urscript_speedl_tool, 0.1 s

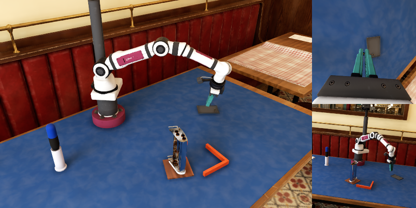R 261 703 1153, -12 93 35, 19 -33 92, 6. Camera 804, 0 52 85, 100 0 0

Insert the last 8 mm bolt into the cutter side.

speedl(in_tool([0.032, -0.092, -0.081, -0.36, 0.02, 0.57]), a=5)
rq_move(255)
